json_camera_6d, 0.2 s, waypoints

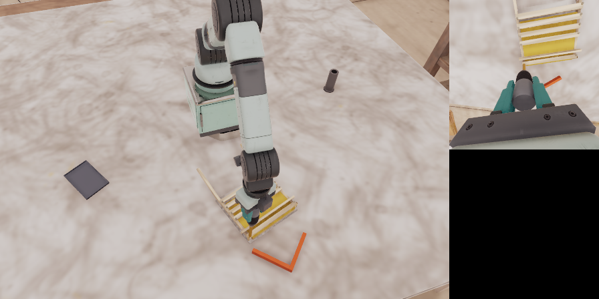R 78 170 905, 1 62 78, 79 -48 38, 36. Camera 1010, 0 -62 -78
{"arm": {"position": [0.078, 0.170, 0.905], "rotation": [-0.615, -0.615, 0.493, 0.789, -0.484, 0.380], "gripper": 0.036}}

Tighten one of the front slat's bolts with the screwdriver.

{"arm": {"position": [0.077, 0.173, 0.908], "rotation": [-0.615, -0.618, 0.490, 0.788, -0.483, 0.382], "gripper": 0.000}}
